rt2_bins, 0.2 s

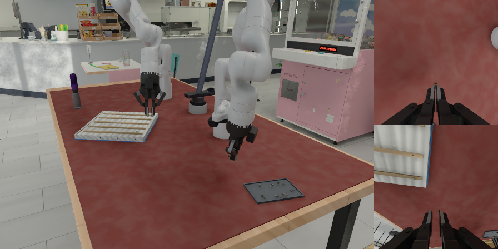R 365 247 135, 16 33 -93, -90 43 0, 12. L 222 615 79, -14 -29 -95, -81 -52 28, 2. Camera 730 1251 489, -44 -82 -36, -88 47 0

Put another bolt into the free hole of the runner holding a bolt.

0 120 143 133 137 125 129 219 143 99 132 104 126 102 254
